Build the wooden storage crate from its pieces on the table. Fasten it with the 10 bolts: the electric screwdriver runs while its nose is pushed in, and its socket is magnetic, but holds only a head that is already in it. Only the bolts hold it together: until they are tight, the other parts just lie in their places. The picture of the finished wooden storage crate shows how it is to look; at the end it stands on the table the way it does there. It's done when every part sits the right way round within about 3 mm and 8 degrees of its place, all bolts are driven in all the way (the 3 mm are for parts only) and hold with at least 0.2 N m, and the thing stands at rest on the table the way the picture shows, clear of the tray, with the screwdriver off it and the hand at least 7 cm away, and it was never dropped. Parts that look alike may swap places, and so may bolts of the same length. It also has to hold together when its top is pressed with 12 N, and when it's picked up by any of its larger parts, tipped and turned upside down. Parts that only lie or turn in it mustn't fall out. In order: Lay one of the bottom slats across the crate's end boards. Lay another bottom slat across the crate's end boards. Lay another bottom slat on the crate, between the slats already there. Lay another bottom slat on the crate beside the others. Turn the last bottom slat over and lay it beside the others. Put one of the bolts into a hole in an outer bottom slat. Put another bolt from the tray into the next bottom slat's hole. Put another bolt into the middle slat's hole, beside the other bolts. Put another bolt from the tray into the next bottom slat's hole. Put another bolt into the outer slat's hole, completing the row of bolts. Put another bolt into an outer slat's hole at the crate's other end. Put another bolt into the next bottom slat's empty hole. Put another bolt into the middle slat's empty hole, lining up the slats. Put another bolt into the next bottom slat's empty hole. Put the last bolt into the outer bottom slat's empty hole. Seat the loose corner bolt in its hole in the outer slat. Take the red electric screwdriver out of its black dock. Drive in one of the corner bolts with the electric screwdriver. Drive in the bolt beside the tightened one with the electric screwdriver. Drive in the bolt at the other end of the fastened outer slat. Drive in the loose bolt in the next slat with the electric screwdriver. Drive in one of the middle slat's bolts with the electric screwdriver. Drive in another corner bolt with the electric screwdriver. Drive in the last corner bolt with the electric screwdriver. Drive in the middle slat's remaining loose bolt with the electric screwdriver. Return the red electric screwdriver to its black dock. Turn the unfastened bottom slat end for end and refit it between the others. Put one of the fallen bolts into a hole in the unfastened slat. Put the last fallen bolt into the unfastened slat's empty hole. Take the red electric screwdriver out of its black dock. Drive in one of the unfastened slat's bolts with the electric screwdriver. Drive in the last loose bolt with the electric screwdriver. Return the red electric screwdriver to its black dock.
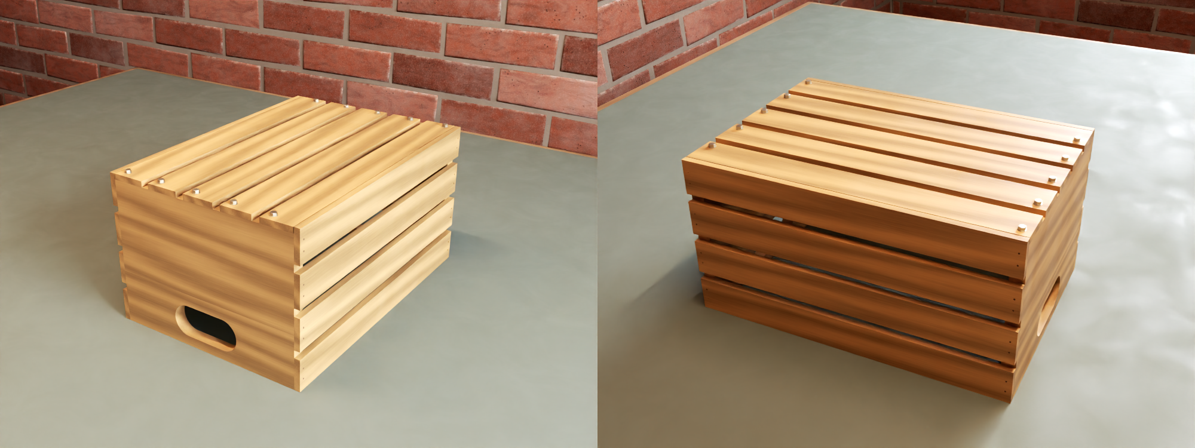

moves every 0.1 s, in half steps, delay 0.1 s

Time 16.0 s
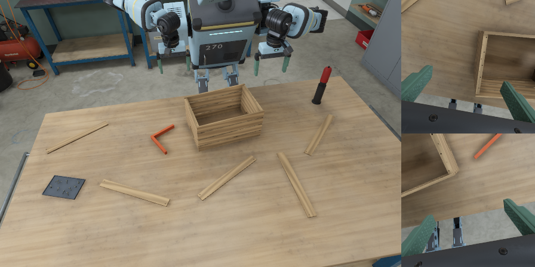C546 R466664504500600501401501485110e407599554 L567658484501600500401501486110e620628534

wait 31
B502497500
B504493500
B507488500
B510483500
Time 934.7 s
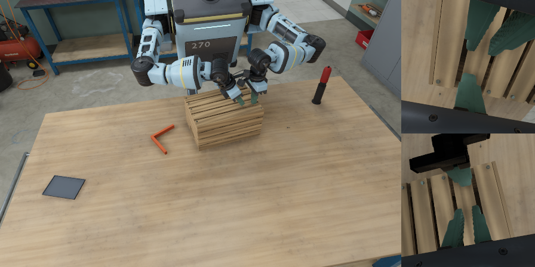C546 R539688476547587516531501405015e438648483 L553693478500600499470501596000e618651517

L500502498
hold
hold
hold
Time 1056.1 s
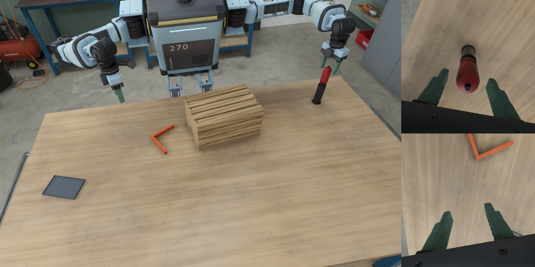C546 R410669468499600501548501412052e349637510 L648686523500600501547501412061e622630595

L498532500
L500524500e500508500
L500514500
hold
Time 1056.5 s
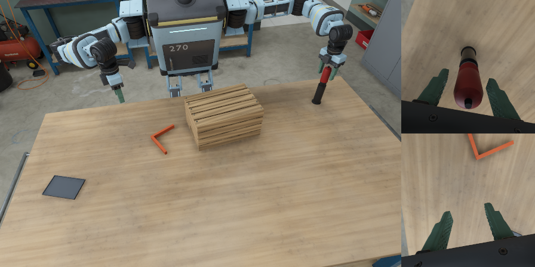C546 R409669468499600501548502412052e349637510 L648693523500600501547501412061e622631595

hold
L500500500500500500460
L500502500500500500460
L500502500500500500460
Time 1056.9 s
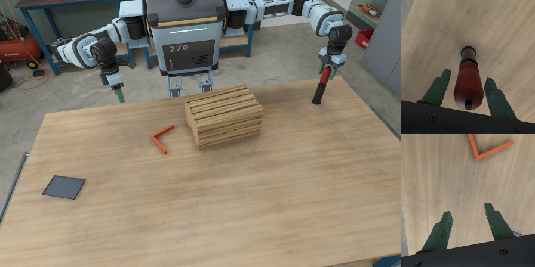C546 R409669468499600501548501412052e349637510 L648693523500600501547501412047e622631595

L500500500500500500460
hold
hold
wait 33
L500490500
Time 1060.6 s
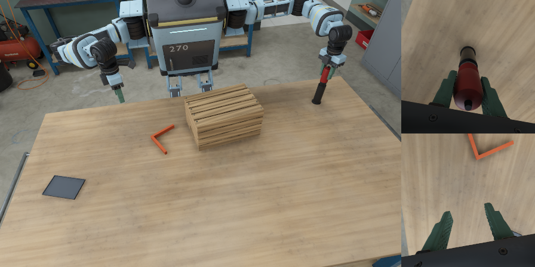C546 R409669468499600501548501412052e349637510 L648693523500600500547500412036e622631595

L500470500
L500442500
L498416498
L498400498
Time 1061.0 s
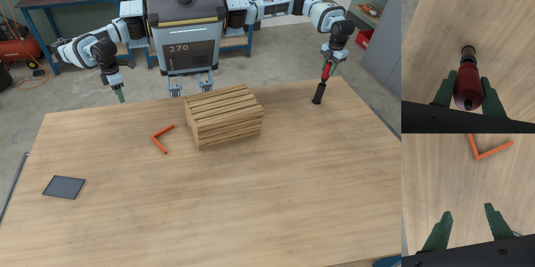C546 R410669468499600501548501412052e350637510 L648684523500600501547501412036e622631595

L500396500
L489404495500502500500
L470422485500504500500
L446444472500508500500
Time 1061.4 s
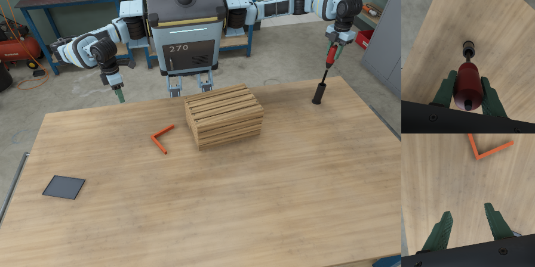C546 R410669468499600501548501412052e350637510 L646663522500600501547501411036e623631592

L423468461500510500500
L410482456500512500500
L410488454500514500500e504502461
L410488456500514502500
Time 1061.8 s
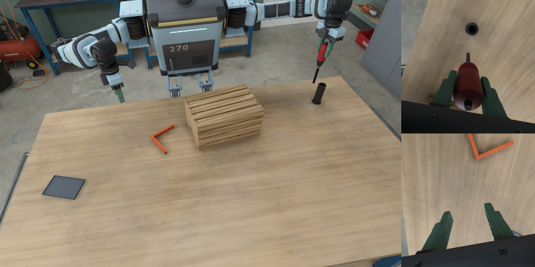C546 R410669468499600501548502412052e350637510 L629657514500600501539501408036e624632585

L408490456500512502500
L408490456500512500500e497502442
Re500502500 L408486454498514500500
L408488454498514502500e492492434
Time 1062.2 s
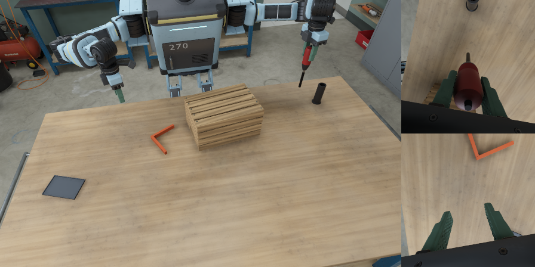C546 R410668468499600501548501412052e349636511 L609654504500600500530500405036e624633573

L408490456500514502500
L410480454498512500500e483482427
L408488454500512500500e479476426
L408484454500512500500e476464430
